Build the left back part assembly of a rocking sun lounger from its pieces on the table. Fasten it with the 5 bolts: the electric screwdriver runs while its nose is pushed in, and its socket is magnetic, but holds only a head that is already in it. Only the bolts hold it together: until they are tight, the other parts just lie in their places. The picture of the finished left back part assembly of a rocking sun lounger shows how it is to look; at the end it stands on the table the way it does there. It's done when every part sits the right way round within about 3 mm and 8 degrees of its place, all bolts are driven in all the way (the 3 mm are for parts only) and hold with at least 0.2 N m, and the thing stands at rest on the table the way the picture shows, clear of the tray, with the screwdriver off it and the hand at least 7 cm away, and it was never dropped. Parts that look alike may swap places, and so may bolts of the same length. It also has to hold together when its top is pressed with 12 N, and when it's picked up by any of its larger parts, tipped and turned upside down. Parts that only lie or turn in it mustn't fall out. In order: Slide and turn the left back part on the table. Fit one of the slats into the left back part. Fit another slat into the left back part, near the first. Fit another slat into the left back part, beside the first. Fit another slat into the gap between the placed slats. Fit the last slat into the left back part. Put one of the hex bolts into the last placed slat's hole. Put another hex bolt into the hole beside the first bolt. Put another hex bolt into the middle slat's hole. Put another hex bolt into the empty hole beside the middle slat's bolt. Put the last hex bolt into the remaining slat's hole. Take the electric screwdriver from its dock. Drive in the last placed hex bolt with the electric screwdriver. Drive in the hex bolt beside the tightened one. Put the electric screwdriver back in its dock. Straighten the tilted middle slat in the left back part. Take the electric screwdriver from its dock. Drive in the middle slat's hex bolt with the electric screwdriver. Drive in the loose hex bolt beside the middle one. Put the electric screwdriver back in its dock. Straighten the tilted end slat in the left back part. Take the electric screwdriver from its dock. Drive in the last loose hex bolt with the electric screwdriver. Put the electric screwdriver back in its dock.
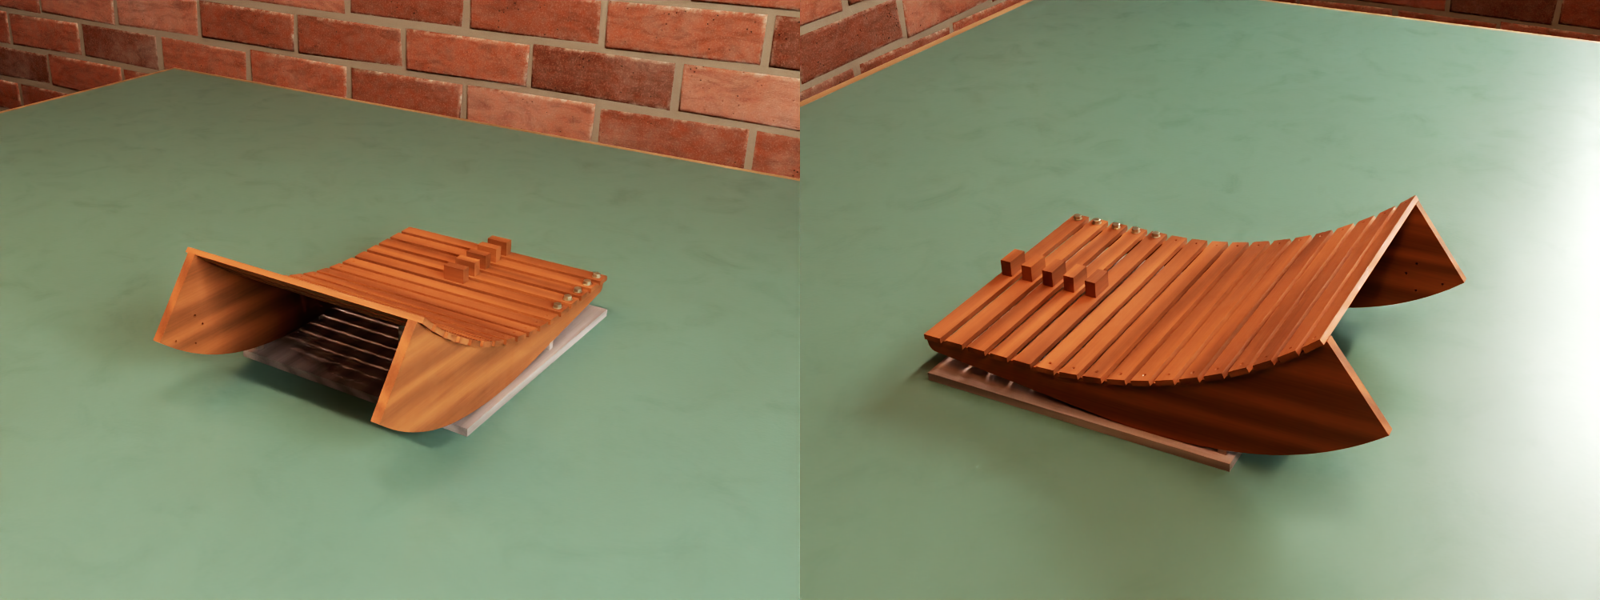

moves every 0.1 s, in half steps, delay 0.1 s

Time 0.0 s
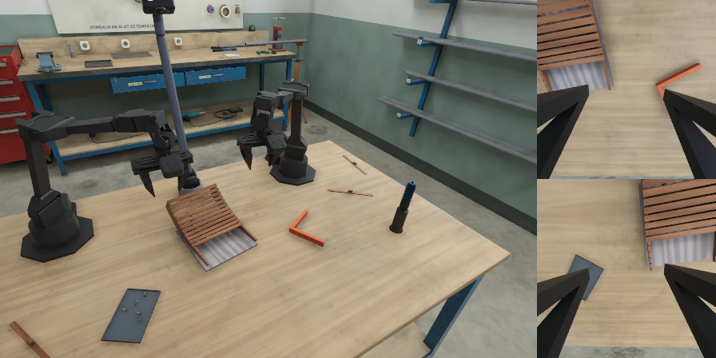C533 R431627421498600500587502550066 L495627458501600502587498549066

R500484500499500494500 L500484500496500502500
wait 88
R498482500
hold
hold
hold
hold
hold
hold
hold
hold
hold
hold
hold
hold
hold
hold
hold
hold
hold
hold
hold
hold
hold
hold
hold
hold
hold
hold
hold
hold
hold
hold
hold
hold
hold
hold
hold
hold
hold
R492484495500496496500 L496492500496500502497
R479486484501486494500 L490510495496498502500
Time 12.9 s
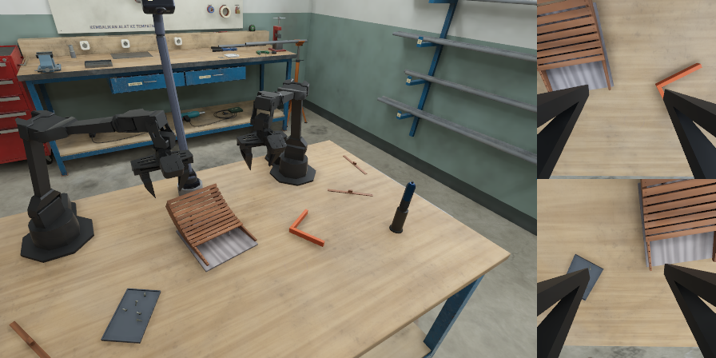C533 R431627421498600500587501550066 L496627458501600502587498549066

R461496467503472490500 L483536489498496502492
R441506443505456486500 L476564478498492502500
R426516425507444485497 L466586469496490502491
R417526415507436483500 L461600463494490501500
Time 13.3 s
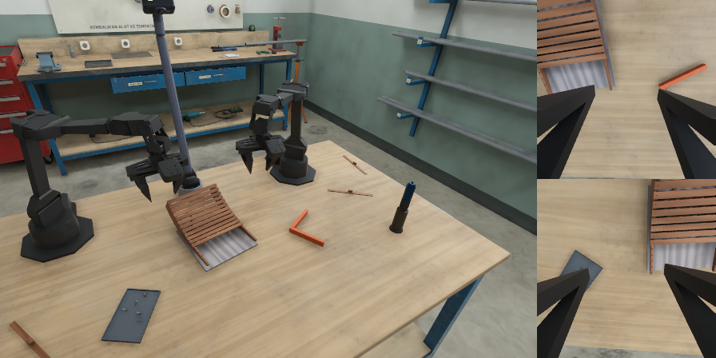C533 R426630416500600503576498565065 L494633456501600501586499551051

R413532412506434482492 L457608460494488501490
R411532412506434480500 L455612458494488501500
R411530412504436480488 L457610458494488503492
R411528412504438478500 L461604463494488503500
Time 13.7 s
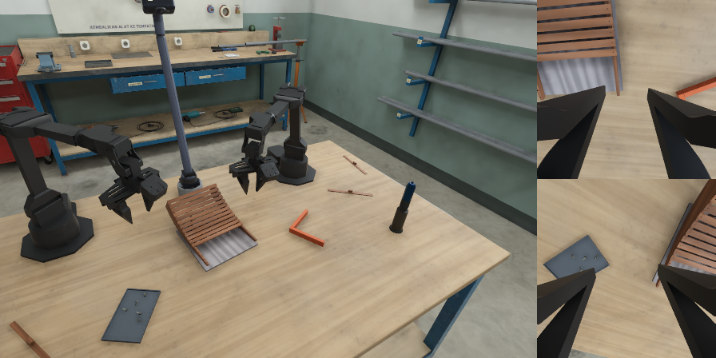C533 R413637402504600509545490589051 L488651449500600499582500557033

R411532414504440478489 L468590469494490503500
R413538412506440478500 L478572480
R413544412506440480497 L487548489
R415544413504442478500 L492524495
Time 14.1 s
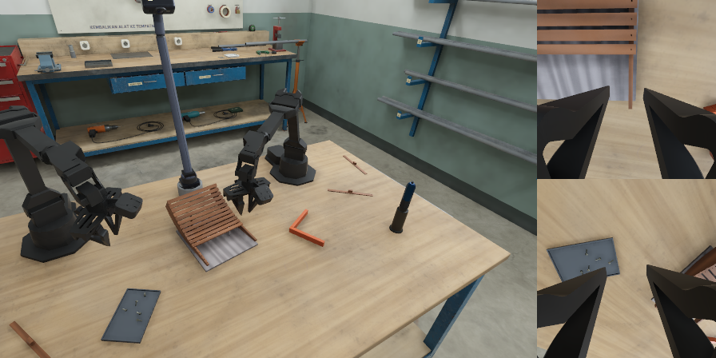C533 R400644388509598515509484598033 L484666444499600497579502561030

R415550413504442478500
R415556413502442476500
R415556411500440474500
R418552407498438474500
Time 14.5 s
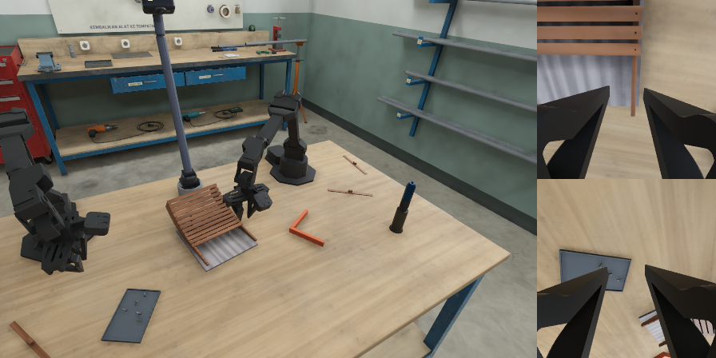C533 R387653374514597522472483594033 L484669444499600497579502561030

R418548407496436472500
R418544405495434469500
R418540403493434467500
R418538405491434467500
